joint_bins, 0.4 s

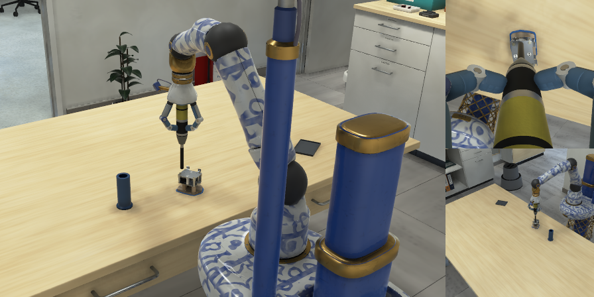R joints -19 27 -34 90 16 68 81, 537 -45 203, 0 0 -100, -15 -99 0, 29, tips 0 -22 132, 23 10 132, -17 11 132. Torso joints 456. Base. Camera -744 821 884, 70 -56 -43, -61 -79 3

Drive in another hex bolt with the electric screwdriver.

128 128 128 128 128 128 128 25 128 128 127 129 127 128 128 128 128 128 128 128 128
